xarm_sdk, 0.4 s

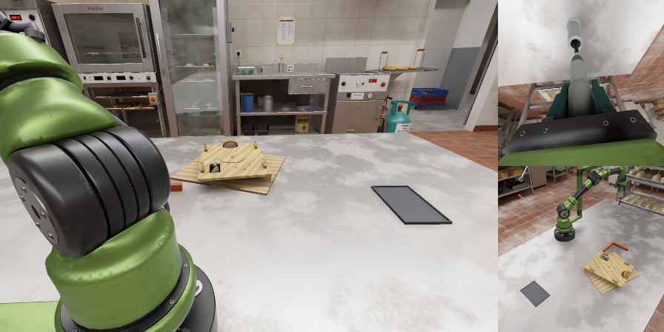R 138 610 235, -5 46 -88, -99 -12 0, 40. Camera -174 -122 314, 90 -2 -43, -3 -100 -1
arm.set_servo_cartesian([137.9, 610.2, 235.1, -179.8, 27.9, -83.2])
arm.set_gripper_position(361)

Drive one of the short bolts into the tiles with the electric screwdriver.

arm.set_servo_cartesian([155.5, 602.2, 292.4, -179.4, 27.8, -85.1])
arm.set_gripper_position(182)
